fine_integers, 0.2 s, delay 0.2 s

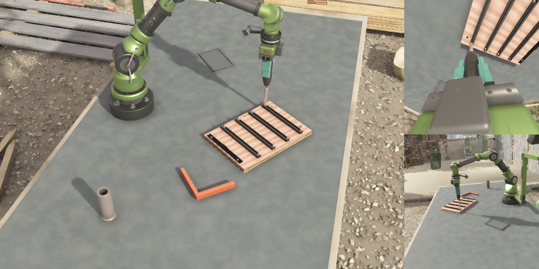R 484 110 179, -1 1 -100, -7 -100 0, 30. Camera 716 -1380 1203, -23 71 -66, 96 29 -2
48429,11022,17879,-31342,1098,211,3011

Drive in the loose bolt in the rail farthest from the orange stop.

48663,11212,17882,-31336,1098,220,44
